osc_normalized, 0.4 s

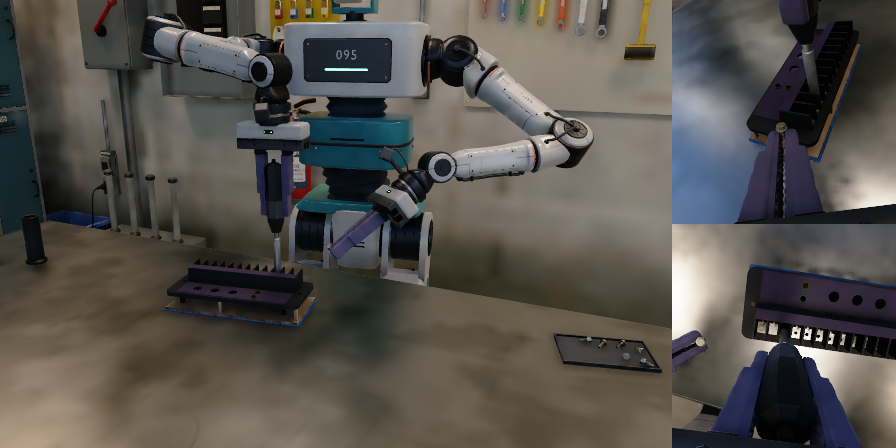R 448 -63 193, 0 1 -100, 1 -100 -1, 33. L 433 54 114, 46 -67 -58, -86 -50 -10, 4. Base. Camera 1460 332 495, -92 -25 -29, -26 97 0

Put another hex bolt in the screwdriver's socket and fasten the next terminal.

[0.010, 0.030, 0.291, 0.072, 0.026, -0.113, 1.00, 0.001, 0.000, -0.002, 0.000, 0.000, 0.000, 1.00, 0.000, 0.000, 0.000]
